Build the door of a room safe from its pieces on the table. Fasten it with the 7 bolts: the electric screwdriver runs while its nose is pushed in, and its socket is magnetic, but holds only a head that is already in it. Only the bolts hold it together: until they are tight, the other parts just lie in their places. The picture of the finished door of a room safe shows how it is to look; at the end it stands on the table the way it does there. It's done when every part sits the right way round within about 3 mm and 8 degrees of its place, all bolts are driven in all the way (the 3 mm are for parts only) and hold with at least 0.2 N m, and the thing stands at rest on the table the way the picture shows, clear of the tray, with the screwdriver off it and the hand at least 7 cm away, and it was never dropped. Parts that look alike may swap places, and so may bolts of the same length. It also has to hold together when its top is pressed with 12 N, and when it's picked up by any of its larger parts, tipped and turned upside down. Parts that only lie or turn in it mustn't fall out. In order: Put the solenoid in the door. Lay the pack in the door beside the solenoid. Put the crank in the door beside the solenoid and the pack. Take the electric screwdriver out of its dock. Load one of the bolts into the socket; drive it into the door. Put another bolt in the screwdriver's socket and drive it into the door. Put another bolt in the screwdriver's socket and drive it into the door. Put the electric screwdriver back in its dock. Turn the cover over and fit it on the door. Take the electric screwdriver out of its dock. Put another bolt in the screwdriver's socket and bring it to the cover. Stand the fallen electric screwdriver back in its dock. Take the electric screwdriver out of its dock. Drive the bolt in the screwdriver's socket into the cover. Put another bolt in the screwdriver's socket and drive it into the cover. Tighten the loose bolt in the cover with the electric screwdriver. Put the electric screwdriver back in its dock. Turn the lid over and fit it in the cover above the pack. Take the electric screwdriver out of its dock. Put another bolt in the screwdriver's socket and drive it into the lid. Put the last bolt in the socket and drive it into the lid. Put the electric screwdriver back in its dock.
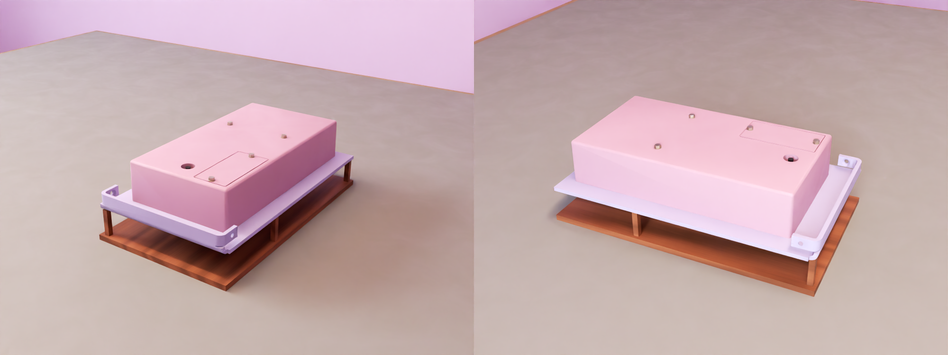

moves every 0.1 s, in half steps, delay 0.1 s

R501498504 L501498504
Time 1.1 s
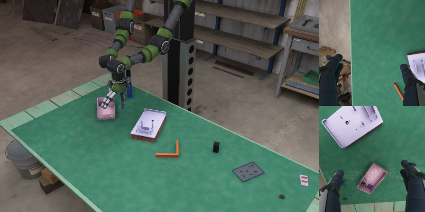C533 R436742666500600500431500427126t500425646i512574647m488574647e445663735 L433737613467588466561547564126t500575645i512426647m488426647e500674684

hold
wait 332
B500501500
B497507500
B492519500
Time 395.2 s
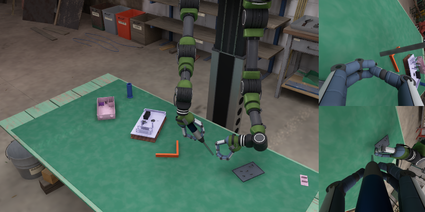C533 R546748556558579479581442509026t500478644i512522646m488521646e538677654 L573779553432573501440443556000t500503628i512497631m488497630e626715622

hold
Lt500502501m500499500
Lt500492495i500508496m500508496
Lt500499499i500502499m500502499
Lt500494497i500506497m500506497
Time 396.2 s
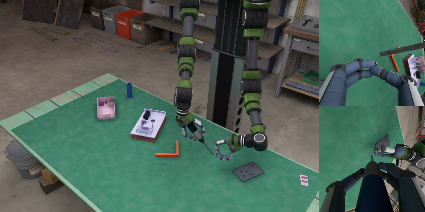C533 R546748556558579479581442509026t500478644i512522646m488521646e538677654 L573779553432573501440443556000t500504629i512496631m488496631e626715622

Lt500493496i500506496m500506497
Lt500501501i500499500m500499500
hold
hold
Lt500492495i500507496m500507496
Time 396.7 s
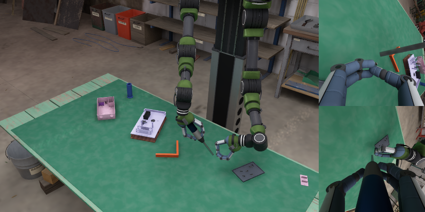C533 R546748556558579479581442509026t500478644i512522646m488521646e538677654 L573779553432573501440443556000t500504629i512496631m488496631e626715622

Lt500493496m500507497
Lt500501501i500500499m500501500
Lt500502501i500499500m500498500
L500498502500500502500
L498498500499502508500t500494496i500507496m500506496
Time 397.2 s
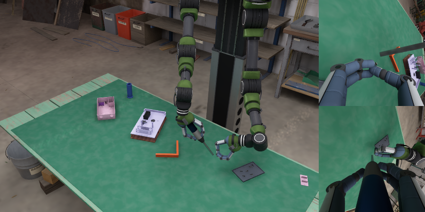C533 R546748556558579479581442509026t500478644i512522646m488521646e538677654 L573779553432573501440443556000t500504629i512496631m488496631e626715622

L494498497499504516500t500499499i500502499m500502499
L491500494498506522500t500495497i500505497m500506498
L489502492499506526500t500501500i500500499m500500501
L489502492500506524500m500500499
L489500494500504522500t500501501i500499500m500499500
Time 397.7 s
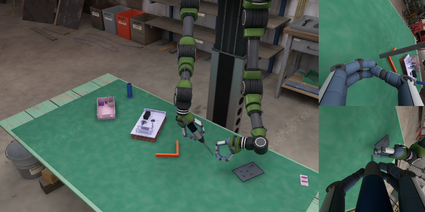C533 R546748556558579479581442509026t500478644i512522646m488521646e538677654 L571779551423564503449437558000t500504628i512497631m488497631e626710613

L489496496499504516500t500494497i500506497m500506497
L488494498499502508500t500496499i500504499m500504499
L488490500
L489490502t500502501i500499500m500499500
L491490505
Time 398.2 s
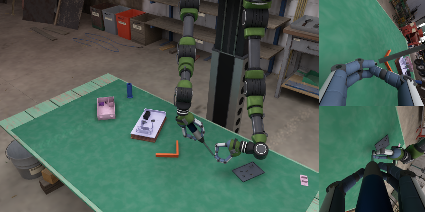C533 R546748556558579479581442509026t500478644i512522646m488521646e538677654 L568779550418558505456433559000t500503629i512497631m488497631e625707607

hold
L497494506
L497496506t500499499i500501499m500501499
hold
L497498504t500493496i500507497m500506497
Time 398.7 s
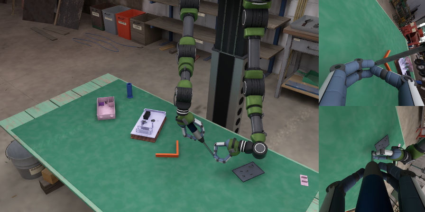C533 R546748556558579479581442509026t500478644i512522646m488521646e538677654 L568778550418558505456433559000t500504629i512496631m488496631e625707608

L499498504495500495500
L499496504492502488500t500495498i500505498
L501494504487504479500t500502501i500499500m500498500
L502494502484504477500
Rt500519493 L502494502482504476500t500495497i500505497m500505497
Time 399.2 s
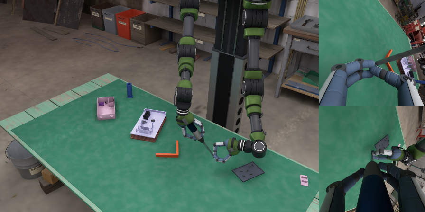C533 R546748556558579479581442509026t500478644i512522646m488521646e538677654 L568779550422563503452438563000t500504629i512497631m488496631e625710613

L502494500483504479500t500496498i500504498m500505498
L502494500489502484500
L502496502t500502501i500499500m500499500
hold
hold
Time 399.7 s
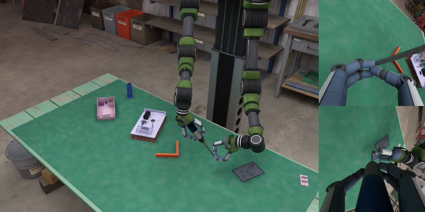C533 R546748556558579479581442509026t500478644i512522646m488521646e538677654 L568778550431572499447450568000t500504629i512497631m488496631e624713618

Lt500500499i500500499
Lt500499499m500501499
Lt500498499i500502499m500502499
Lt500498499i500502499
Lm500502499
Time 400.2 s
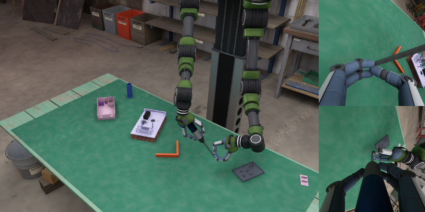C533 R546748556558579479581442509026t500478644i512522646m488521646e538677654 L568778550431572499447450568000t500504628i512496631m488496630e624713618

Lt500496498i500505498m500504498
Lt500496499m500504499
Li500504499
Lt500502501i500499500m500499500
hold
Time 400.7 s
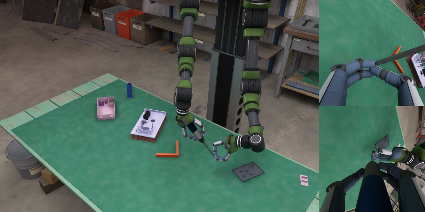C533 R546748556558579480581442509026t500478644i512522646m488521646e538677654 L568778550431572499447450568000t500503629i512497631m488497631e624713618

Lt500495497i500504497m500505497
Lt500501500i500500499m500500499
Lt500496498i500504498m500504498
L500496502500498502500t500502501i500499500m500499500
L499496504498496502500t500497498i500504498m500504498
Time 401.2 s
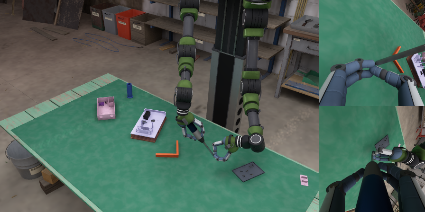C533 R546748556558579479581442509026t500478644i512522646m488521646e538677654 L568778550431572499447450568000t500503629i512497631m488497631e624713618

L499496504493492503500t500501501i500499500m500500499
L499498506491488503500t500496498i500504498m500504498
L499498506487484504500
L499498504487482504500t500497499
L499498504485482505500t500502501i500499500m500499500
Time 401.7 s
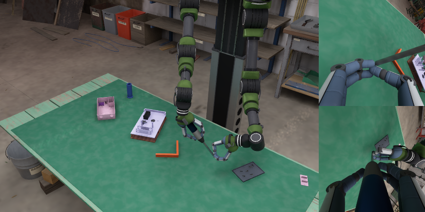C533 R546748556558579479581442509026t500478644i512522646m488521646e538677654 L568778550430570489442453567000t500503629i512497631m488497630e625716625

L499498504485480505500
L499498504485480505500
L499500504485480505500t500500499i500501499m500501499
L499498504485480505500t500499499
L499498504485482505500m500502499
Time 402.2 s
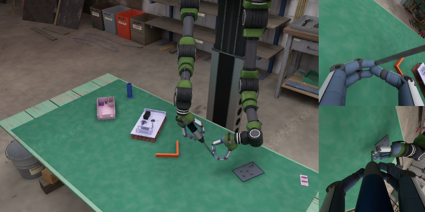C533 R546748556558579479581442509026t500478644i512522646m488521646e538677654 L568778549430566473435457563000t500504628i512496631m488496630e626719635

L499498506487482506500t500498499i500502498
L499498506487484504500t500494497i500506497m500506497
L499498504489486504500t500495498i500505498m500505498
L499498504491490503500t500501501i500500499m500501500
Lt500502501i500499500m500499500
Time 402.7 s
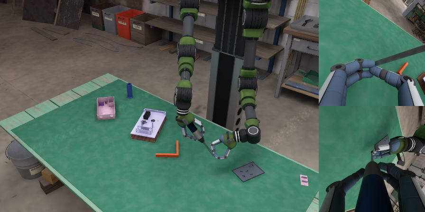C533 R546748556558579479581442509026t500478644i512522646m488521646e538676654 L568778550431562461430460560000t500503629i512497631m488497630e626720642

R499496504 L499500504m500499500
Ri500485495 Lt500501500i500501499m500501499
Lt500499500
Lt500498499i500502498
Lt500493496i500507496m500507497
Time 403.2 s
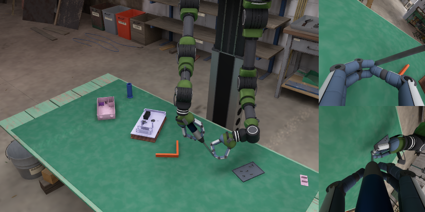C533 R546748556558579479581442509026t500478644i512522646m488521646e538676654 L567779549432561459430460559000t500504628i512496631m488496631e626720642

L502496502t500499500i500502499m500502499
Lt500501500i500500499m500500499
Lt500502501m500499500
Lt500501500i500501499m500501499
Lt500497498i500503498m500503498
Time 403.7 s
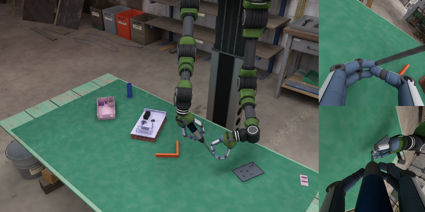C533 R546748556558579479581442509026t500478644i512522646m488521646e538676654 L568778549432561459430460559000t500504628i512496631m488496631e626720642

Lm500504498
hold
hold
L499498504500498502500
L499496504498496502500i500503498
L499498504496492501500
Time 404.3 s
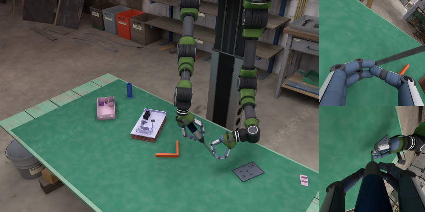C533 R546748556558579479581442509026t500478644i512522646m488521646e538676654 L568778549432560459429460558000t500503628i512497630m488497630e626720643

L499498504491488503500t500497498
L497498504489486504500
L499498504487484506500t500496498i500504498
L499498504485482505500m500504498
L499498504485480505500
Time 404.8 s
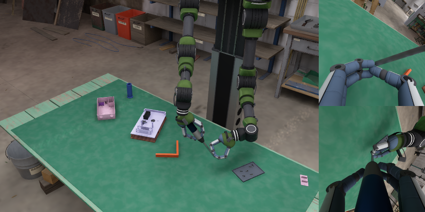C533 R546748556558579479581442509026t500478644i512522646m488521646e538676654 L567778549435555448425462554000t500503628i512497630m488497630e627721648

L499498504485480505500t500498498i500503498m500503498
L499498504485480505500t500498499i500502499m500502499
L499498506485480505500
L499498506485480503500i500503498m500503498
L499498506487480504500m500502499
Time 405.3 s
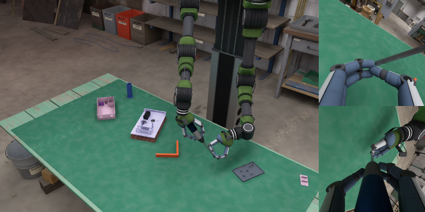C533 R546748556558579479581442509026t500478644i512522646m488521646e538676654 L567778549441548435420464548000t500503628i512497630m488497630e627721655

L499498504487482504500t500499499i500502499
L499498504489486504500
L499498504491490503500
Lt500498498i500503498
L500498502496496501500m500503498
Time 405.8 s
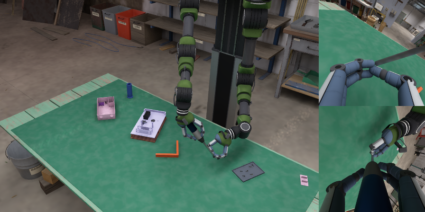C533 R546748556558579479581442509026t500478644i512522646m488521646e538676654 L567778549446542427416466542000t500503628i512497630m488497630e628721658

L500498502t500497498
Lt500496498i500504498
Lm500504498
Li500503498m500503498
Lt500498499m500502499
Li500502499
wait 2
L500498502
L502500502t500499499
hold
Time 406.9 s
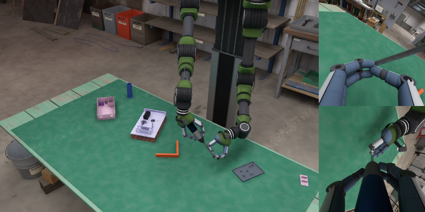C533 R546748556558579479581442509026t500478644i512522646m488521646e538676654 L567778549446541426416466542000t500503628i512497631m488497630e628721658

L502500502t500498499
Li500503498m500503498
hold
Li500502498m500502498
hold
hold
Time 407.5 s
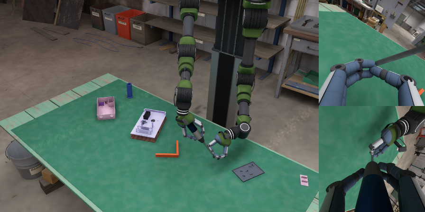C533 R546748556558579479581442509026t500478644i512522646m488521646e538676654 L567779549447541426416466542000t500503628i512497630m488497630e628721658

Lt500497498i500503498m500503498
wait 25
Rt500519492
hold
hold
hold
hold
hold
hold
hold
hold
hold
Lt500501499i500499499m500499499
Lt500507501i500494500m500494500
Lt500509502i500491501m500492501
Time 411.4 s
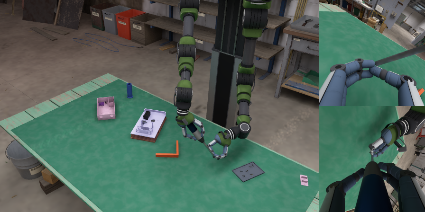C533 R546748556558579479581442509026t500478644i512522646m488521646e538676654 L567779549447541426416466542000t500505628i512495630m488495630e628721658

L500498502t500508502i500492501m500493501
Lt500505501
Li500498500
Lt500501500
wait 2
L503496507
L512496522502500498500
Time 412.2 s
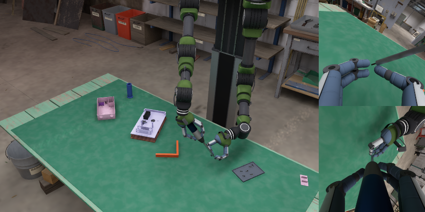C533 R546748556558579479581442509026t500478644i512522646m488521646e538676654 L567779549447541426416466542008t500513630i512488631m488488631e628721658

R497492508 L524496537505502495500t500499500i500501500m500501500
R487482516500498502500 L534500537513504486500t500497498i500503499m500502499
R474474530501498504500 L540504525519508475500t500499500i500501500m500501500
R459474558503496509500 L543508512524510468500
R449478582503494515500 L546512502527510462500
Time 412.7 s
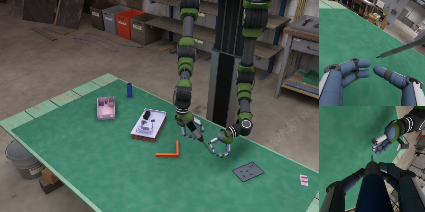C533 R543746558557579480582443509026t500478644i512522646m488521646e537682658 L573779554448550431414470542006t500512629i512489631m488489630e629721664

R441486605505492519500 L549516497529510461500
R437490617504492521500 L550516495530510459500
R434496622504492521500 L550518495530510459500
R433498624504490521500 L548518494532510459500
R433500624504490521500 L548518492531510461500
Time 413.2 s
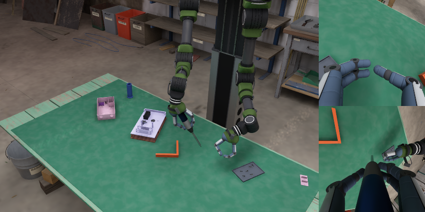C533 R530744580546587485588455513026t500478644i512522646m488521646e536700675 L583784553462576448412486545006t500512629i512489631m488489631e628721658

R431500624506490521500 L548518492531510461500
R433500624506490521500 L548518492529510461500
R433500626506492523500 L548518490530510459500
R433500626506492523500 L548518490530510459500
R431500626506490523500 L546520492532510459500
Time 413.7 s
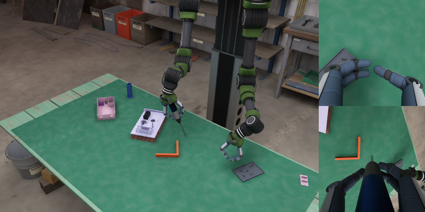C533 R516745604533594490593469517026t500478644i512522646m488521646e537711693 L593789552482593468413500549006t500512629i512489631m488489631e627721646

R433500624506490521500 L544520492529510461500
R433500624506490521500 L542520491529510461500
R433502624506490523500 L542520491529510461500
R433504624506492523500 L542518491529510462500
R431506628506492523500 L536514492526508466500
